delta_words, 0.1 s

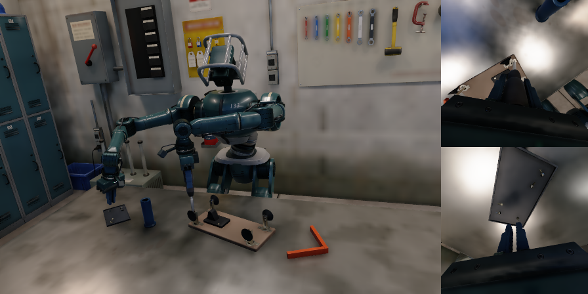R -538 623 1244, -23 96 13, -55 -2 -84, 9. L -166 497 1088, -1 100 0, -17 0 99, 36. Base. Camera 677, -3 32 95, 100 10 0

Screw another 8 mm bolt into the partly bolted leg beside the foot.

R left 21 down 14 away 2 tipaway 3 ccw 1 tipleft 3 open 1 L up 1 tipaway 0 close 36
